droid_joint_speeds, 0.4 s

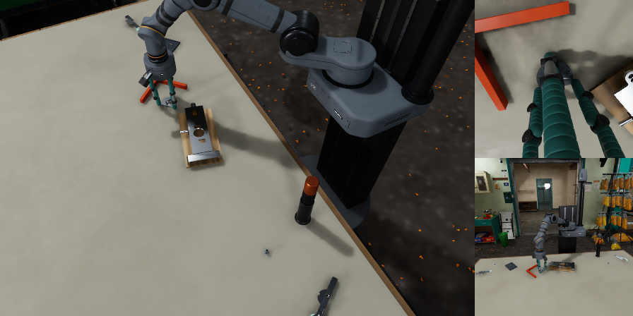R joints 39 -3 59 80 -12 48 56, 540 -361 16, 0 1 -100, -97 25 0, 57. Torso joints 730. Base. Camera 742 654 1025, -25 -53 -81, -90 44 -2

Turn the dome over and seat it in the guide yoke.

[0.00, 0.00, -0.02, 0.01, 0.00, 0.01, 0.00, 0.60, 0.000, 0.000, 0.000, 0.000]
